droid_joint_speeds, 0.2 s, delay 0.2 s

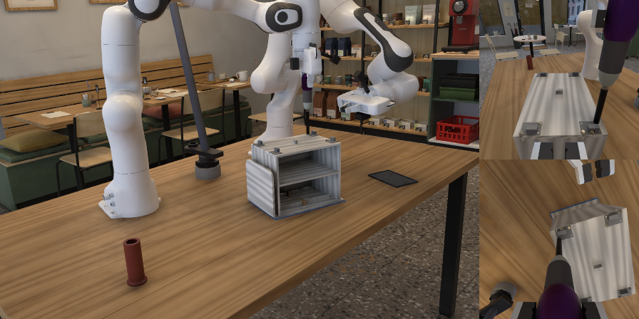R joints 54 5 1 107 0 68 1, 398 120 1130, 0 0 -100, 81 -59 0, 36. L joints 8 12 -13 128 67 99 35, 497 191 1039, -34 -93 -16, -94 34 1, 9. Camera 1325 -1063 1343, -70 65 -30, 69 72 -6

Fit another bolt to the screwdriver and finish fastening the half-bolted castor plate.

[0.00, 0.00, 0.00, 0.00, 0.00, 0.00, 0.00, 0.67, 0.00, 0.00, 0.00, 0.00, 0.00, 0.00, 0.00, 0.88]
